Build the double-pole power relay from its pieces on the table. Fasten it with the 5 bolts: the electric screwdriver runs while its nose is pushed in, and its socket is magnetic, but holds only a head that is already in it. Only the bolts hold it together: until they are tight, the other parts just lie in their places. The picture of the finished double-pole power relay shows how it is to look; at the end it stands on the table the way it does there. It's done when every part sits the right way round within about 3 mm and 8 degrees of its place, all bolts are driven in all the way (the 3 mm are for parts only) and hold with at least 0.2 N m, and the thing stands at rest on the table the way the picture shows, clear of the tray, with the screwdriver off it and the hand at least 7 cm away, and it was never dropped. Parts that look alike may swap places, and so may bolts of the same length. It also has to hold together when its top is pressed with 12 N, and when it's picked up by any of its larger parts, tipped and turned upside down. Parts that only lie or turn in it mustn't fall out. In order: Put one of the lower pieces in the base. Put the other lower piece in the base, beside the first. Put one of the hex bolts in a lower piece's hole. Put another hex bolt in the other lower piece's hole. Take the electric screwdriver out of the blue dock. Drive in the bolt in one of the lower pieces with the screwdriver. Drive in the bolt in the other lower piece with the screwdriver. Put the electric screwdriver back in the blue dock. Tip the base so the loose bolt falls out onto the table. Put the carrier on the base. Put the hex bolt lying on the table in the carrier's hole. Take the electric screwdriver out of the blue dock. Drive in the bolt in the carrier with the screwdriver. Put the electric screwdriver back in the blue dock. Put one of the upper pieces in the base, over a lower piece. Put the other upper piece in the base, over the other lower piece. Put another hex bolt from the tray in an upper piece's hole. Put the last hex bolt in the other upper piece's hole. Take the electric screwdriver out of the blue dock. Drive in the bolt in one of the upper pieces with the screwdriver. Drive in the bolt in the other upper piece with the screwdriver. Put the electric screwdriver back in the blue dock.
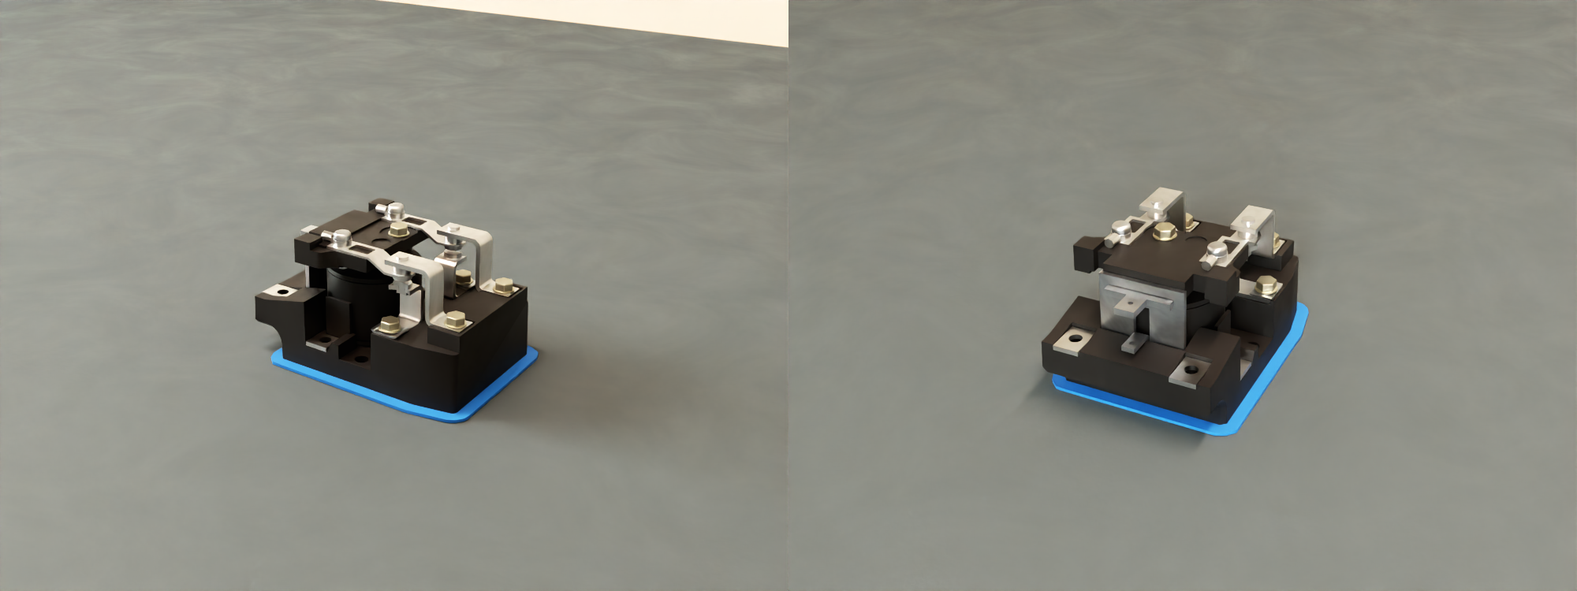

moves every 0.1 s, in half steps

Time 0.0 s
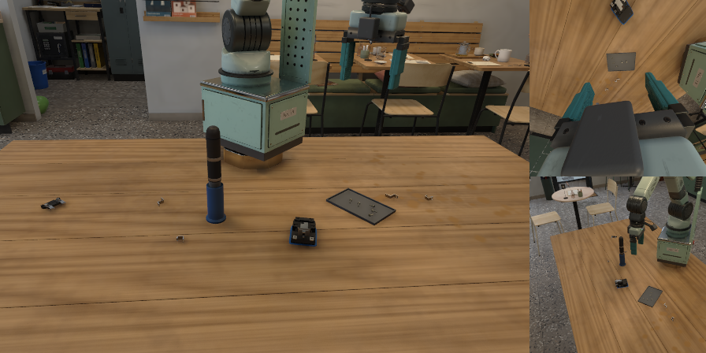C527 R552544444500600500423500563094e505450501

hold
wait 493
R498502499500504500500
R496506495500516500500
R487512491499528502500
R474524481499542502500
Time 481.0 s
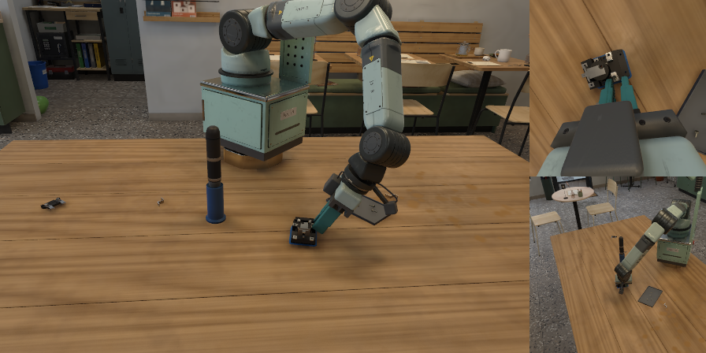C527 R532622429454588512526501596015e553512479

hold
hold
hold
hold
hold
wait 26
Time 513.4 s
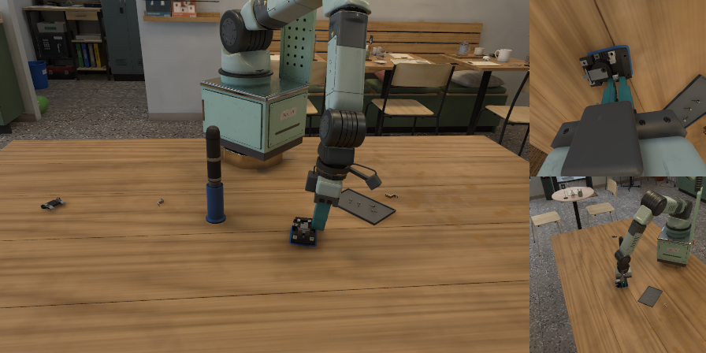C527 R531621428488599502516500599008e536494471

hold
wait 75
R503500499
hold
R505500498
R505500498
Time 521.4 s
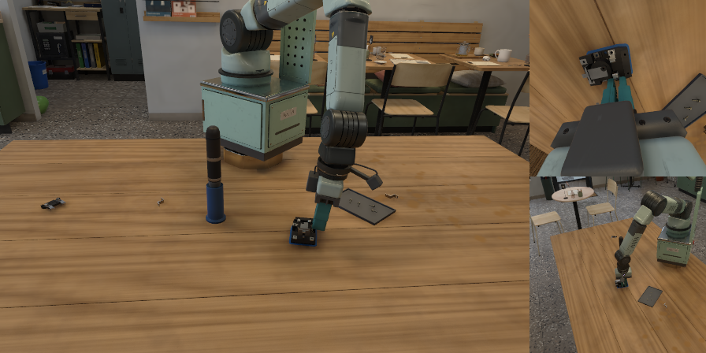C527 R532621428488599502517500599008e536494472

R505498498
R504498500
R504496500500500500518
R504496500
hold
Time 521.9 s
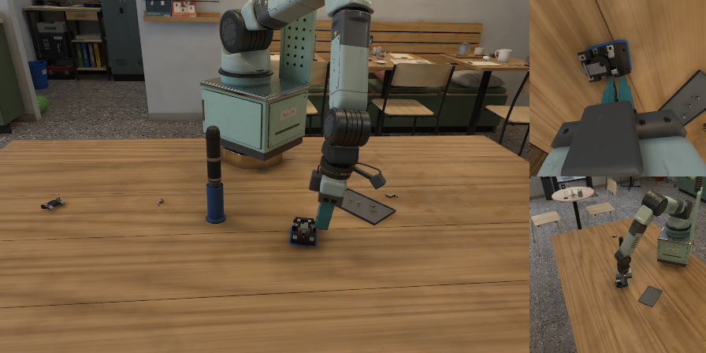C527 R534620428488599502516500599014e537494472

hold
R500500500
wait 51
R501496498
R501494498500500500518
hold
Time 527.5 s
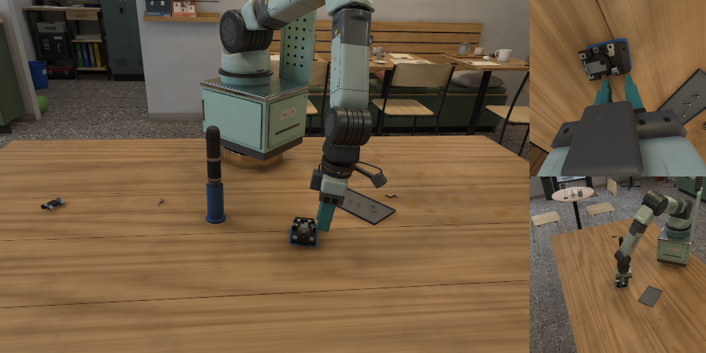C527 R534619428489599502516500599027e537494472

hold
hold
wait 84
R500498500
R504484505498500495500
R515470510497502489480
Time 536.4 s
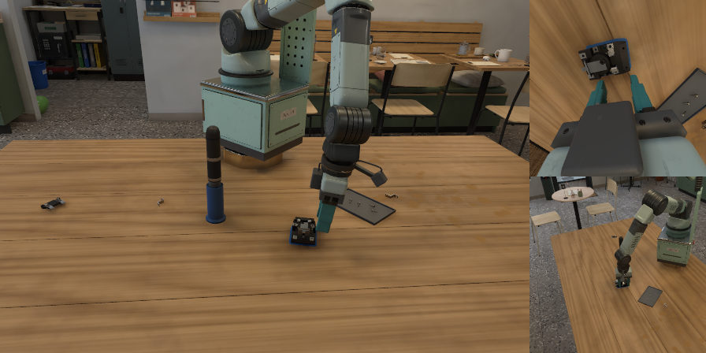C527 R534619428489599502516500599044e536492473

R539472524495506472500
R561482538492508457500
R568490542490510451500
R569498545491510454500
R566502546490508456500
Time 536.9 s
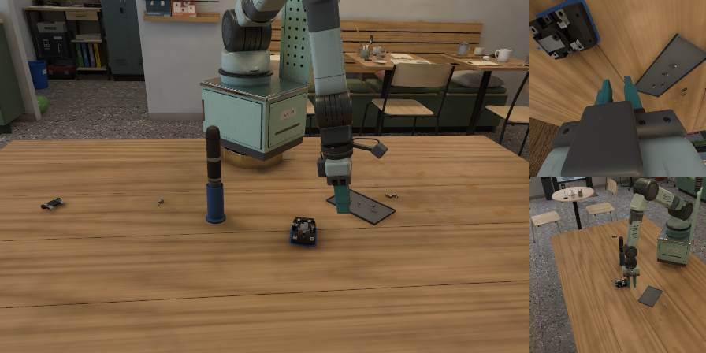C527 R547614436520598495523500597024e514483467

R565504547487508457500
R566502546486510456500e341598433
R568504542487510454500
R572512540486508451500
R559518530486508458500
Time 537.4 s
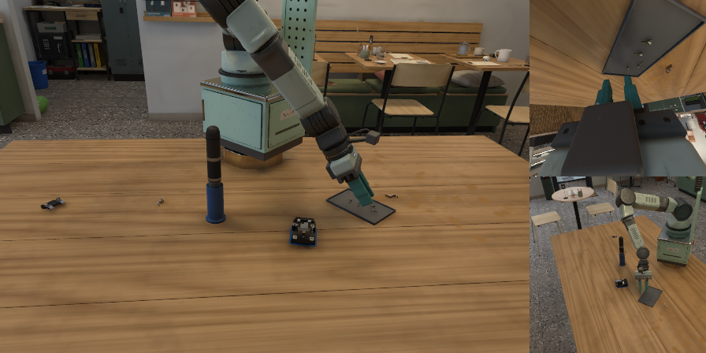C527 R566616450558579481531500595024e477510451

R537524520490506472500
R519522511494504485500
R507514504
R504506502501500498500
hold
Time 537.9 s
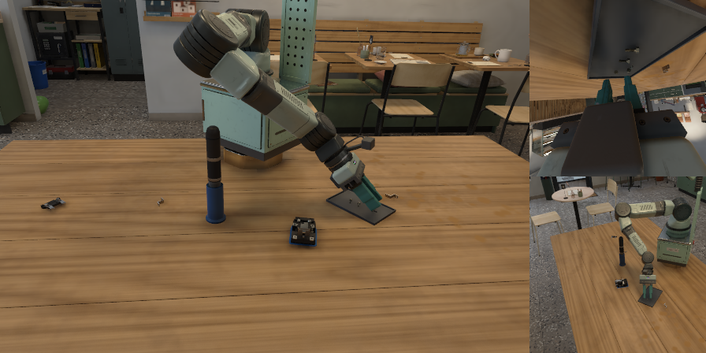C527 R571620452567570475534500594024e470528449

hold
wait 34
R500502500500500500490
R500506500
R500508500500498500500
R500506500
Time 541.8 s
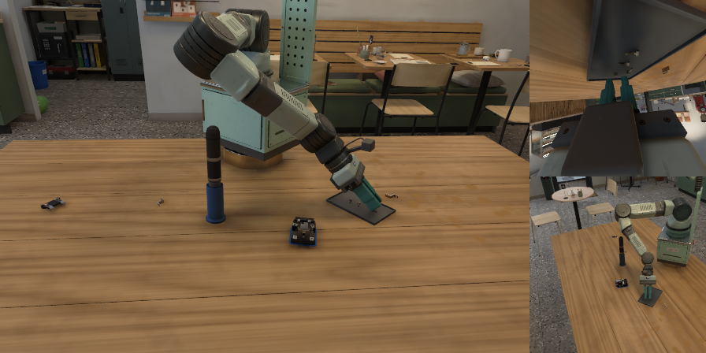C527 R571621453568570476533500594014e470529449

R498506499500498500500
R498506499
R500506500
hold
R500502500
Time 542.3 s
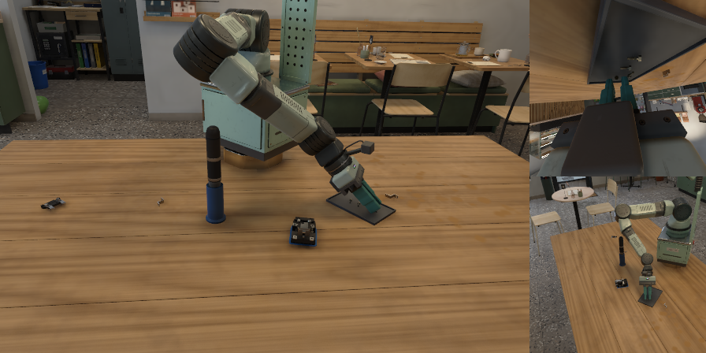C527 R571623452568570477533500595014e470531449

R500502500
hold
R500502500
R500502500
R500504500
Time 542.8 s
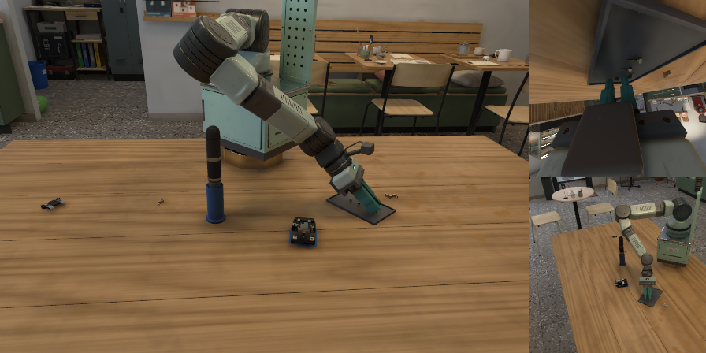C527 R571623452568570477533500595014e470531449

R500504500
R500504500
R500500500
hold
hold
hold
hold
hold
hold
R500502500
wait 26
R500500500
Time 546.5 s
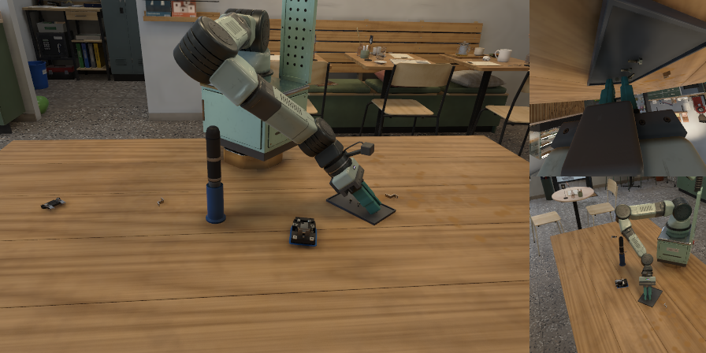C527 R571623452568570477533500595014e470531449

R500498500
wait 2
R499500502
hold
R498502499
hold
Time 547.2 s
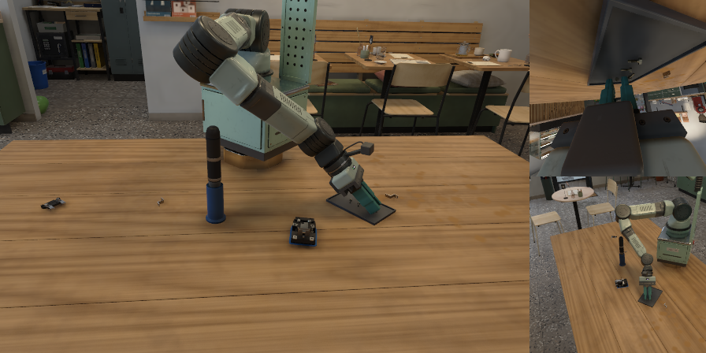C527 R571623452568570477533500595014e470531449

R500502500
R499502502
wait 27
R500500500
hold
R503498499
R503500499
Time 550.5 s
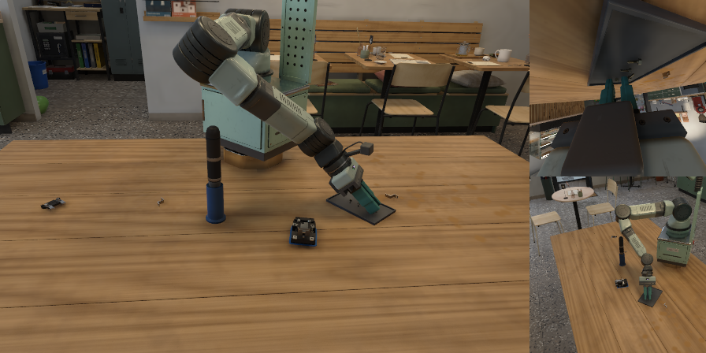C527 R571623453568570477533500595014e470531449

hold
hold
hold
R501502498
hold
R500502500
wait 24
